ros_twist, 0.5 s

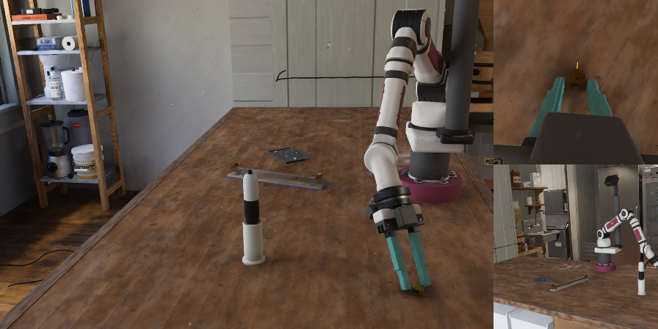R 86 507 16, -25 52 -82, 90 43 0, 29. Camera 206 1356 516, 20 -93 -31, -98 -20 -4

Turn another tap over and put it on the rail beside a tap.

twist: {linear: {x: 0.000, y: 0.000, z: -0.001}, angular: {x: 0.00, y: 0.00, z: 0.00}}
gripper: {position: 0.026}
